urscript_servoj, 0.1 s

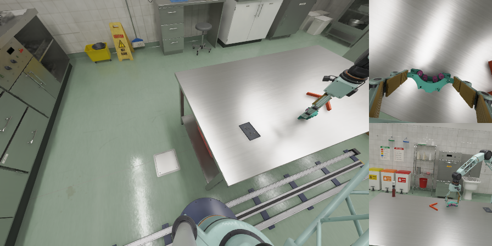R joints 4 51 78 0 51 101, 956 -70 48, 1 -1 -100, 97 -25 1, 148. Torso joints 8. Base. Head 38 56. Camera 36 254 666, 44 35 -83, 62 -79 0
servoj([0.0721, 0.8950, 1.3577, -0.0037, 0.8889, 1.7541])
rq_move(40)
set_torso([0.008])
set_base([0.000, 0.000, 0.0000])
set_head([0.6657, 0.9740])

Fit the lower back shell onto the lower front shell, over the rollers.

servoj([0.0675, 0.8986, 1.3568, -0.0024, 0.8862, 1.7575])
rq_move(53)
set_base([0.000, 0.000, -0.0001])
